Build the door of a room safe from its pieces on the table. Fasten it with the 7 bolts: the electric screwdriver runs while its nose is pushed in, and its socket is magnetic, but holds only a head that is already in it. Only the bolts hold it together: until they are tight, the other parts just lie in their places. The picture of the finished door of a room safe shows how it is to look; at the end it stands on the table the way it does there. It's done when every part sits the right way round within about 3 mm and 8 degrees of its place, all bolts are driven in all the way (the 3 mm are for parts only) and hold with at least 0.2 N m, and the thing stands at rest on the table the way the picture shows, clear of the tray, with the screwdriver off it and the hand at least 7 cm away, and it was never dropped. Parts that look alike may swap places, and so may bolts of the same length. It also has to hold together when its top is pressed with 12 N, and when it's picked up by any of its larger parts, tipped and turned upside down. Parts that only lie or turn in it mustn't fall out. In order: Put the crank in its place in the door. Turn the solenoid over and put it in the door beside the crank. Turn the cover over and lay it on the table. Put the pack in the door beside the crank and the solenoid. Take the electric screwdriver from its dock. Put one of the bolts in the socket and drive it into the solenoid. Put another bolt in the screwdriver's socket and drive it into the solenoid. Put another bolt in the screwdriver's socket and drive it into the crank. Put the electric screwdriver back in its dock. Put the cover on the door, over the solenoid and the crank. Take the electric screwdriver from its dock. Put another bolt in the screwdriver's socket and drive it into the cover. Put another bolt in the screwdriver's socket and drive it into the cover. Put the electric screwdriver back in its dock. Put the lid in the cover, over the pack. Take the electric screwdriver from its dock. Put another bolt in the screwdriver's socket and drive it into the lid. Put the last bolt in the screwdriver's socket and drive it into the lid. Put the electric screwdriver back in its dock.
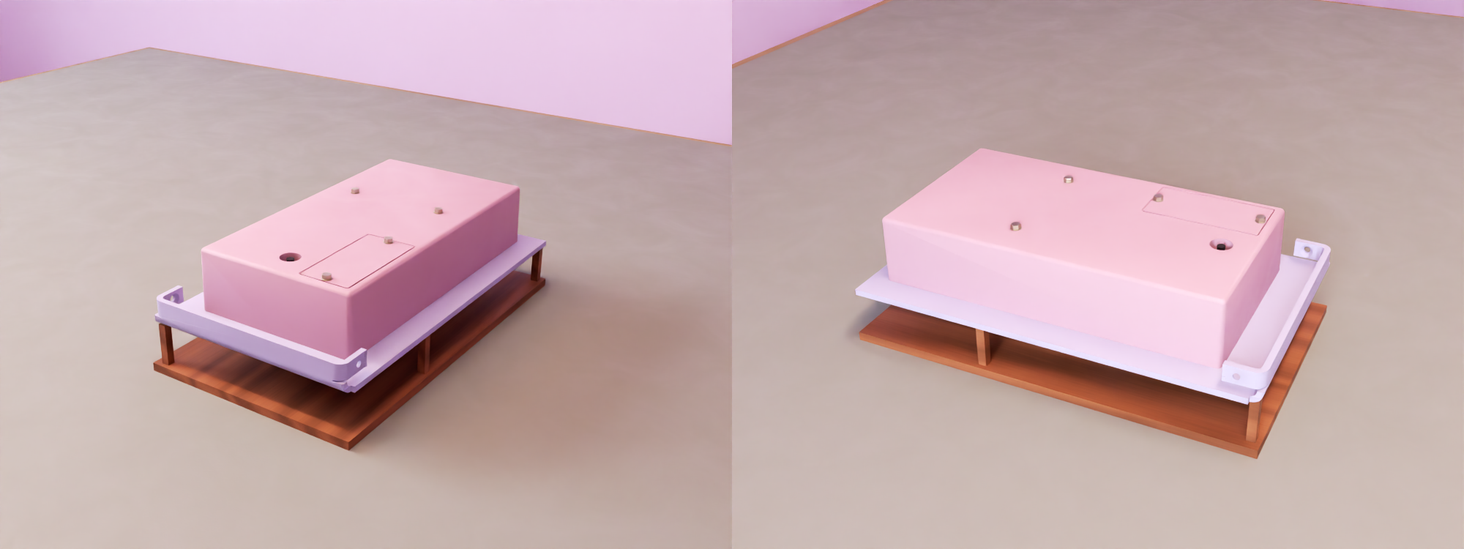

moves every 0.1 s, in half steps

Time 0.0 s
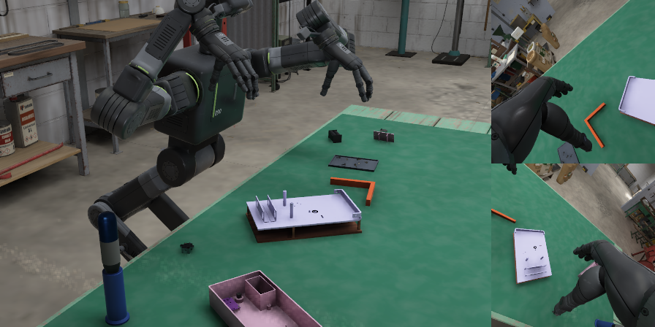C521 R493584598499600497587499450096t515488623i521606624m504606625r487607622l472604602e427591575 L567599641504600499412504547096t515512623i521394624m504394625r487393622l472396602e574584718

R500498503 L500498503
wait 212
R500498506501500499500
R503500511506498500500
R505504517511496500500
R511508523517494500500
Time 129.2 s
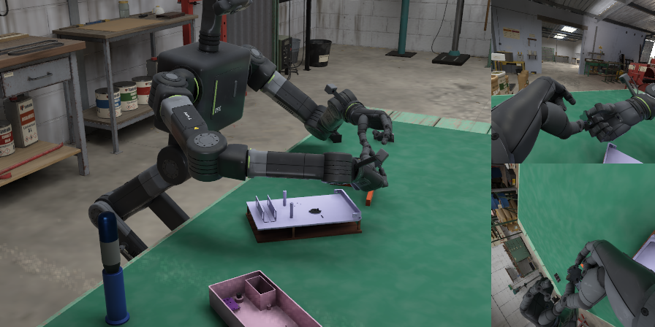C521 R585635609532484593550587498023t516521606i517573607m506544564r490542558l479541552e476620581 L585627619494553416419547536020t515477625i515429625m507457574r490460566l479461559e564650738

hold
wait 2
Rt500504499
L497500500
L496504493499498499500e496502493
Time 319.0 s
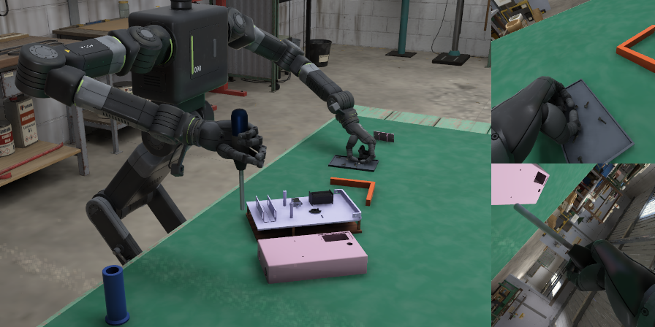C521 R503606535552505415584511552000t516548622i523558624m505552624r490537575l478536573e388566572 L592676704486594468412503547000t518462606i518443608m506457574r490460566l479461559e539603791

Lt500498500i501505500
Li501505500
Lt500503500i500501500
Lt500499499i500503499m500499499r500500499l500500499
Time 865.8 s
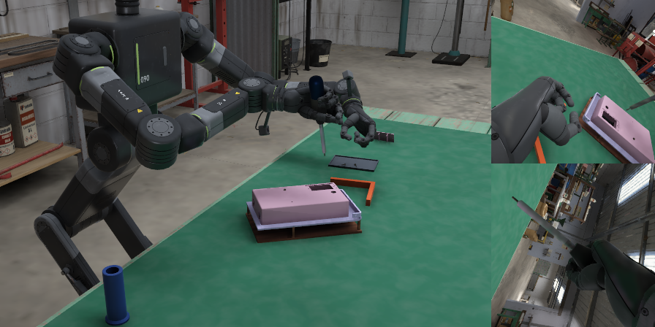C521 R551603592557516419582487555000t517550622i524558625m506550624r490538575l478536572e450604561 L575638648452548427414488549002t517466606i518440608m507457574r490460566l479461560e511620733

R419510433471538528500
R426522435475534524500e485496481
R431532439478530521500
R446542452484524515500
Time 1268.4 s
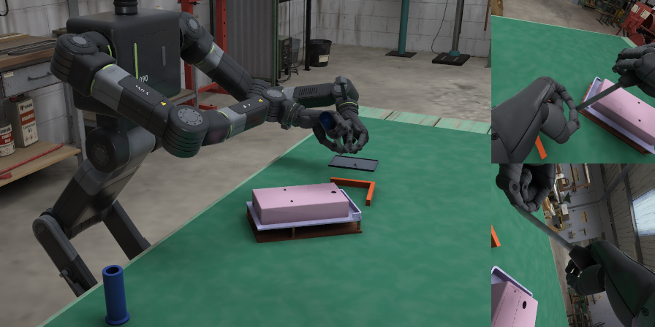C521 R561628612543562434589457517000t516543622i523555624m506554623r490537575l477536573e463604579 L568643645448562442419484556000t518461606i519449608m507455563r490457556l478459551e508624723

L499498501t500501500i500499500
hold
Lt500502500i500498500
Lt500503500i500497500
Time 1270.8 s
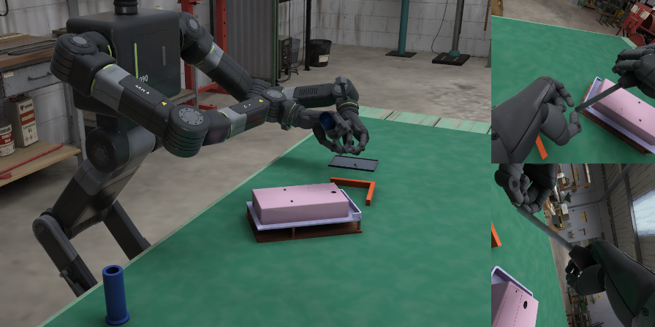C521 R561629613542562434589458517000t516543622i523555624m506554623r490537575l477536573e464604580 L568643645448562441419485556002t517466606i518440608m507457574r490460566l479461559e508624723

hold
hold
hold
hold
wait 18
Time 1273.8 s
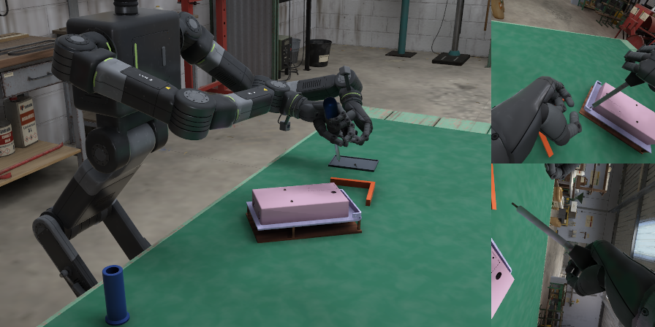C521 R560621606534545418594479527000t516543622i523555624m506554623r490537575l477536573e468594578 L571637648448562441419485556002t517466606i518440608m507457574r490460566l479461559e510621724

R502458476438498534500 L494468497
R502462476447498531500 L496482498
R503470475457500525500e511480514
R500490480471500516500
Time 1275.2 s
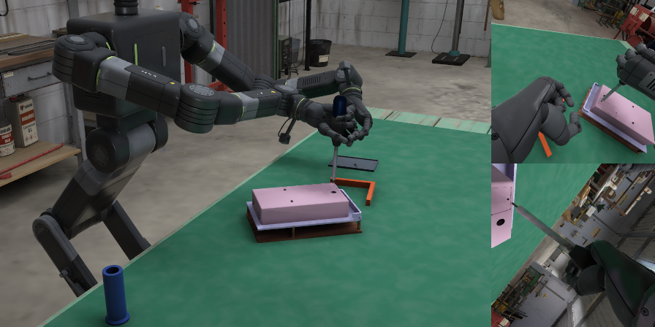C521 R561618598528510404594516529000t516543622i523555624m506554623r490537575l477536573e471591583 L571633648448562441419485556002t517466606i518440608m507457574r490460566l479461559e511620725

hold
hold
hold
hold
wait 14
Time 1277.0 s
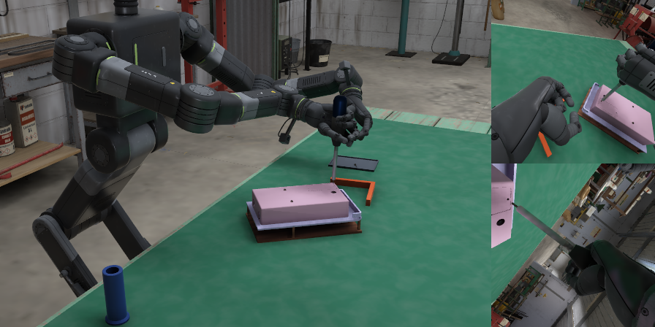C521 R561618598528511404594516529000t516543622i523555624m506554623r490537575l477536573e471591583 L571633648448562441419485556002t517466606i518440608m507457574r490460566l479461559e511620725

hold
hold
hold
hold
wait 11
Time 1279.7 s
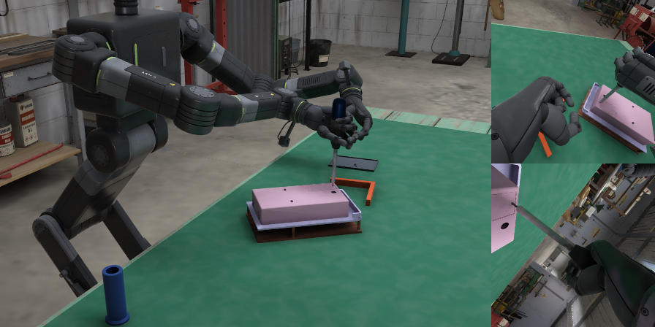C521 R561620599528510404594516529000t516543622i523554624m506554623r490537575l477536573e470593584 L571633648448562441419485556002t517466606i518440608m507457574r490460566l479461559e511620725

hold
R496498498501500499500
hold
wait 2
R499498499
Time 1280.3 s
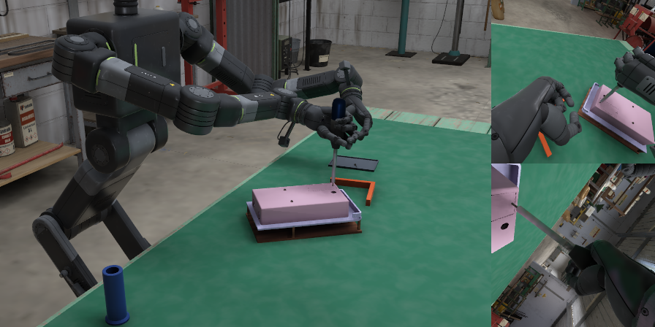C521 R560620599528510405594516529000t516543622i523554624m506554623r490537575l477536573e470593584 L571633648448562441419485556002t517466606i518440608m507457574r490460566l479461559e511620725

R502500496
R503500494
Rt500502499i500497499m500498500
hold
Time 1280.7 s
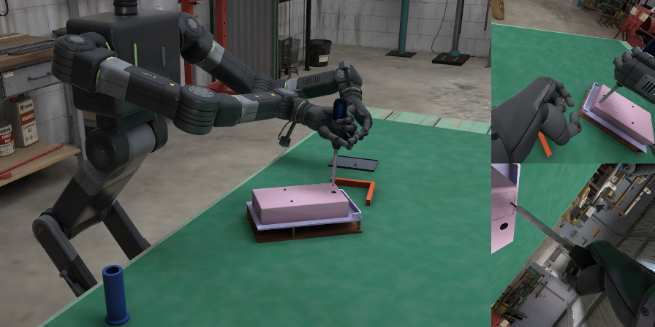C521 R561620598528511405594516530000t516543621i523554624m506554623r490537575l477536573e470593584 L571633648448562441419485556002t517466606i518440608m507457574r490460566l479461559e511620725

R496500498
R493500501t500502500
R489498503
R490498504
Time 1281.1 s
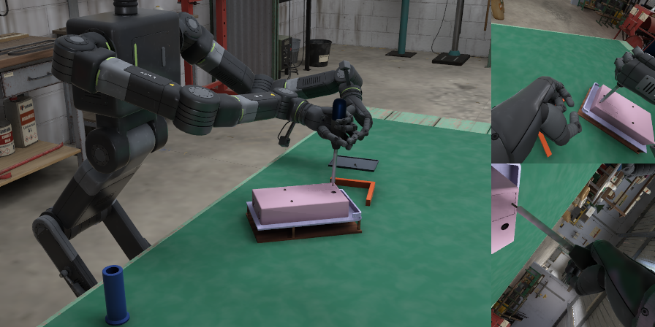C521 R560620599528511405594516530000t516543622i524554624m506553623r490537575l477536573e470593583 L571633648448562441419485556002t517466606i518440608m507457574r490460566l479461559e511620725

hold
hold
R500500500
R503500497
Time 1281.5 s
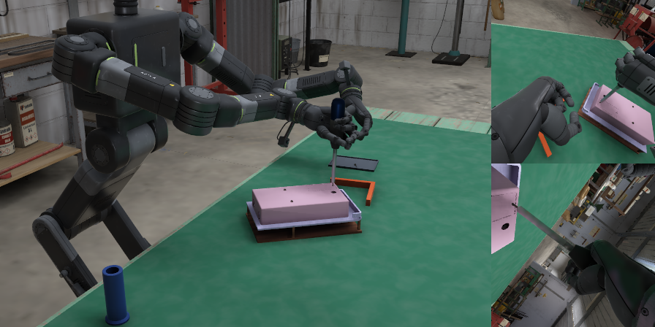C521 R560620599528510404594515529000t516543622i524554624m506553623r490537575l477536573e470593584 L571633648448562441419485556002t517466606i518440608m507457574r490460566l479461559e511620725

R504500496
R503500494t500502499i499496499m500499500
R502498496
R499498496
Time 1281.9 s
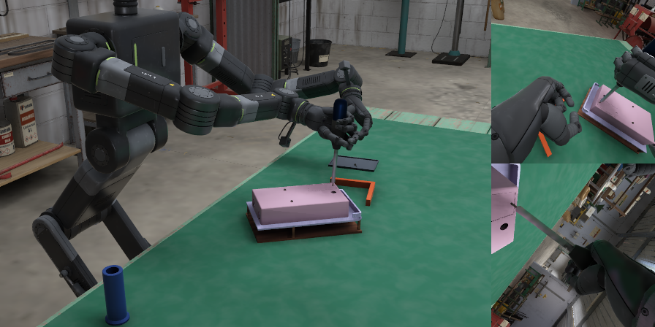C521 R561621598528511405594516530000t516543622i523553624m506553623r490537575l477536573e470593584 L571633648448562441419485556002t517466606i518440608m507457574r490460566l479461559e511620725

R494498497t500503499
R492498500
R489498503
R489498503
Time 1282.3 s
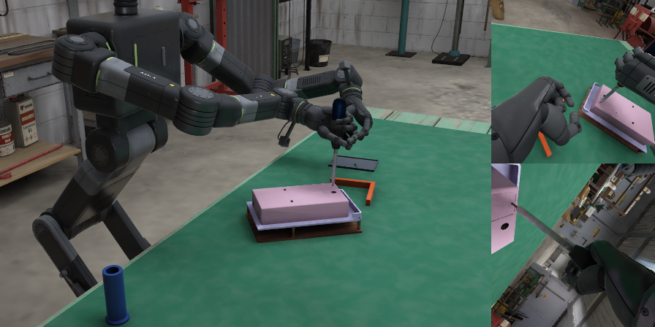C521 R560620599528511405594515529000t516544622i523554624m506552623r490537575l477536573e470593583 L571633648448562441419485556002t517466606i518440608m507457574r490460566l479461559e511620725

R491500503i499496499
R497498500
R501500499
R504500496
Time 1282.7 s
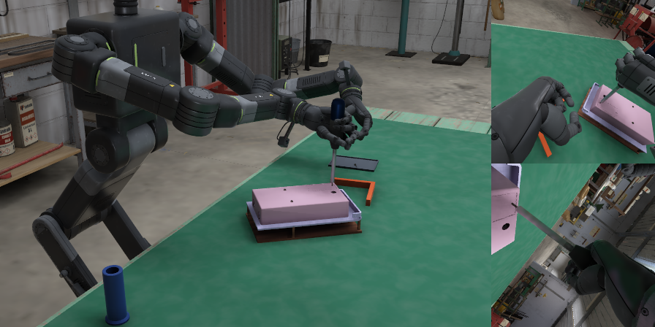C521 R560620599528510405594515529000t516544622i523554624m506552623r490537575l477536573e470593584 L571633648448562441419485556002t517466606i518440608m507457574r490460566l479461559e511620725

hold
R499498499
hold
hold
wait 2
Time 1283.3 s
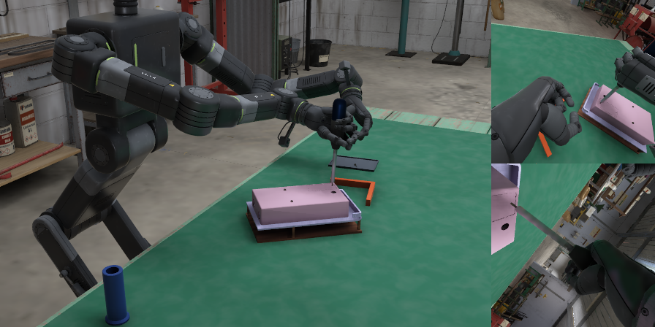C521 R561621599528511405594516529000t516544622i523554624m506552623r490537575l477536573e470593584 L571633648448562441419485556002t517466606i518440608m507457574r490460566l479461559e511620725

Re457618541
hold
R493500490
R493494484
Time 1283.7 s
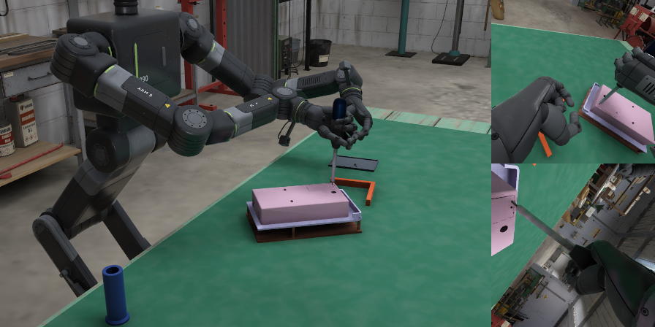C521 R561621599528512405594516529000t516544622i523554624m506552623r490537575l477536573e465608589 L571633648448562441419485556002t517466606i518440608m507457574r490460566l479461559e511620725

R500496492
R503498494
R502498496
hold
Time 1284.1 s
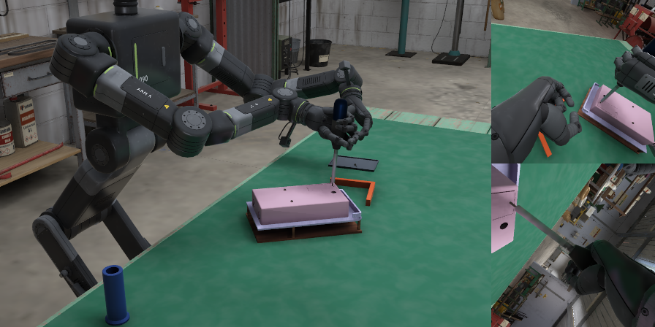C521 R561620598528511405594516529000t516544622i523553624m506552623r490537575l477536573e465608589 L571633648448562441419485556002t517466606i518440608m507457574r490460566l479461559e511620725

R493498498
R489498500
R489498500
hold
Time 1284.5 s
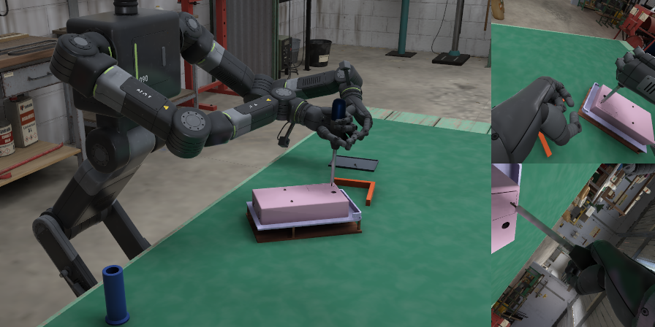C521 R560620598528511405594515529000t516544622i523553624m506552623r490537575l477536573e464608588 L571633648448562441419485556002t517466606i518440608m507457574r490460566l479461559e511620725

R499498501
R504498504
R506498506
R501498504
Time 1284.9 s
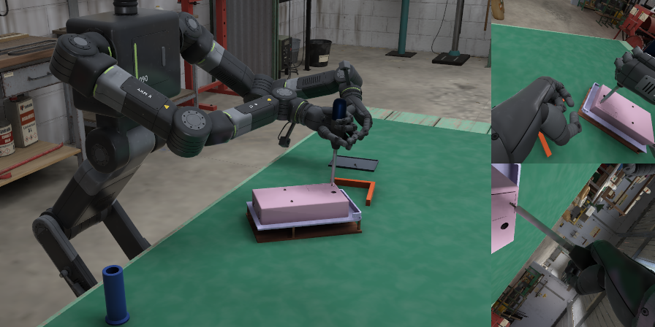C521 R561620598528510405594516529000t516544622i523553624m506552623r490537575l477536573e465608589 L571633648448562441419485556002t517466606i518440608m507457574r490460566l479461559e511620725

R497498497
R496498490
R496496490
R496496493
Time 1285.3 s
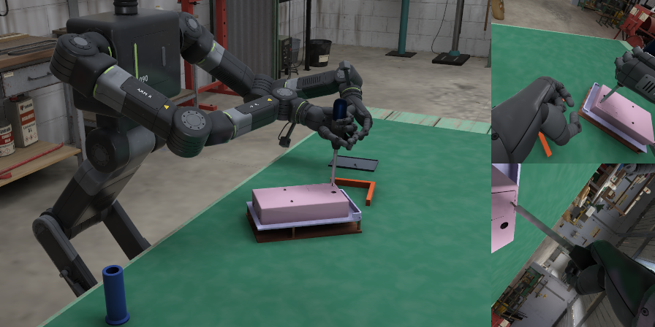C521 R561620598528511405594516529000t516544622i523553624m506552623r490537575l477536573e465608588 L571633648448562441419485556002t517466606i518440608m507457574r490460566l479461559e511620725

R493498501
R491498505
R491498505
hold
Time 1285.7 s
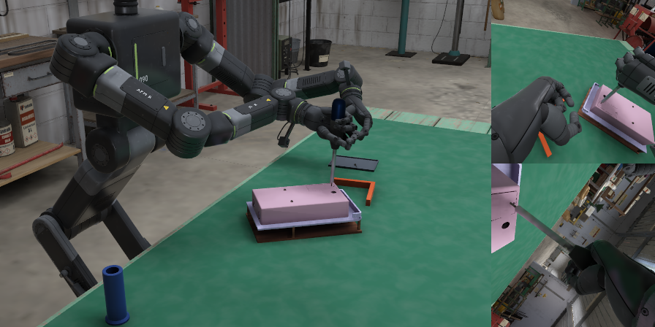C521 R560620598528510405594515529000t516544622i523553624m506552623r490537575l477536573e464608588 L571633648448562441419485556002t517466606i518440608m507457574r490460566l479461559e511620725

R497498500
R501500499
hold
hold
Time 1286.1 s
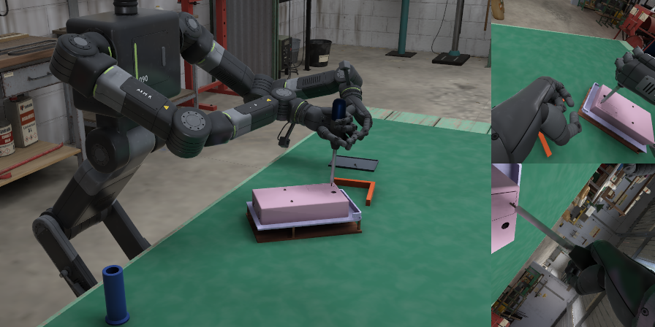C521 R560621598528510405594516529000t516544622i523553624m506552623r490537575l477536573e465608589 L571633648448562441419485556002t517466606i518440608m507457574r490460566l479461559e511620725

R499498499
hold
hold
hold
R497494500
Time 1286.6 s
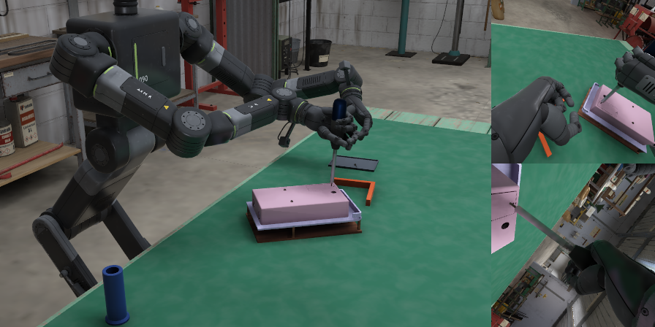C521 R561621598528511405594516529000t516544622i523553624m506552623r490537575l477536573e465608589 L571633648448562441419485556002t517466606i518440608m507457574r490460566l479461559e511620725

R497490503e506490497
R497486503
R497482503e509480495
R496484501
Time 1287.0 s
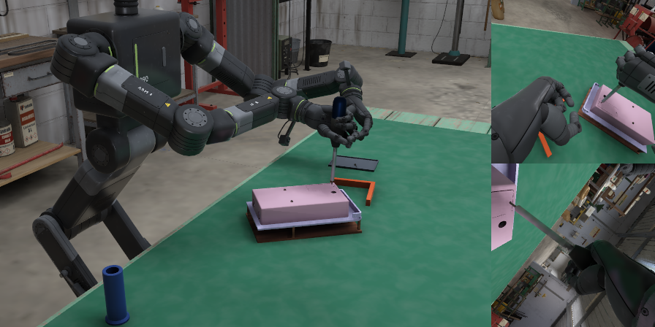C521 R561619599528510405594516529000t516544622i523553624m506552623r490537575l477536573e465606588 L571633648448562441419485556002t517466606i518440608m507457574r490460566l479461559e511620725

R496488501
hold
hold
hold
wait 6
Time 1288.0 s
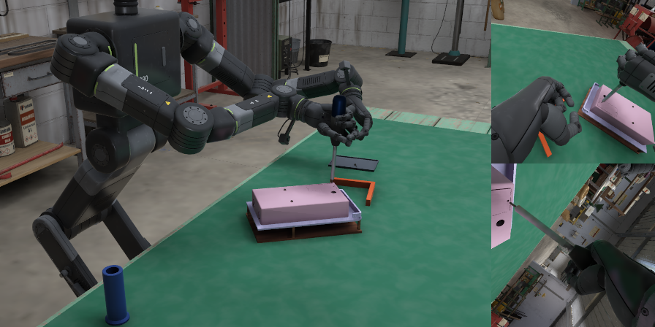C521 R560618599528510404594516529000t516544622i523553624m506552623r490537575l477536573e466605587 L571633648448562441419485556002t517466606i518440608m507457574r490460566l479461559e511620725

hold
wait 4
R499500499e504492499
R500502497501500499500
R499504496e506488497
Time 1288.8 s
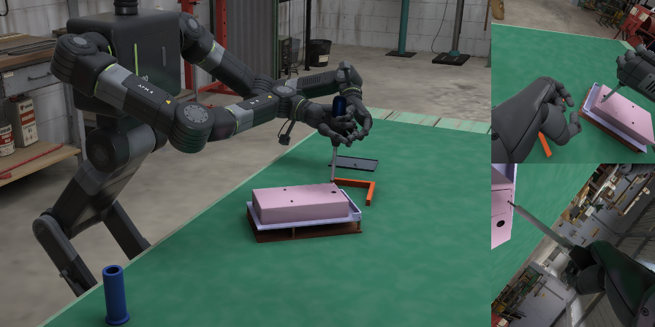C521 R561619599528509404594515529000t516544622i523553624m506552623r490537575l477536573e466604587 L571633648448562441419485556002t517466606i518440608m507457574r490460566l479461559e511620725

R497504497501500499500
R496502498e506486497
R497502500
hold
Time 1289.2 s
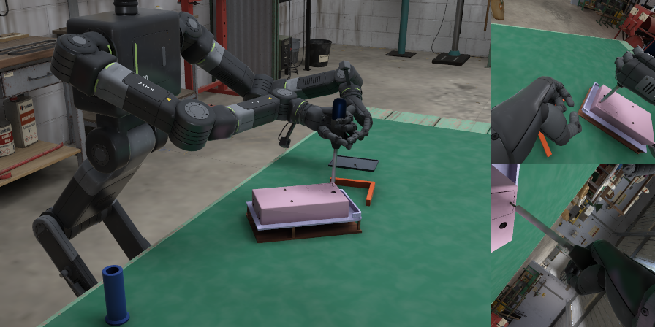C521 R561620598528509404594515529000t516544622i523553624m506552623r490537575l477536573e467602586 L571633648448562441419485556002t517466606i518440608m507457574r490460566l479461559e511620725

R497500500e504494502
hold
hold
hold
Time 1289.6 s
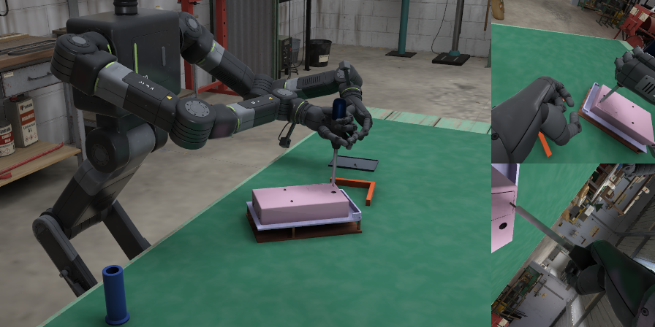C521 R561620598528510404594515529000t516544622i523553624m506552623r490537575l477536573e467602586 L571633648448562441419485556002t517466606i518440608m507457574r490460566l479461559e511620725

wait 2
R497498497
R499498496
R502498496
R502498496
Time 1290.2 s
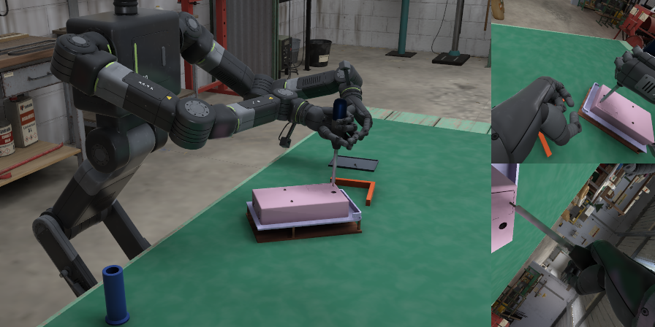C521 R561620598528510405594515529000t516544622i523553624m506552623r490537575l477536573e467602586 L571633648448562441419485556002t517466606i518440608m507457574r490460566l479461559e511620725

hold
Rm500498499
R494496500
R491496503
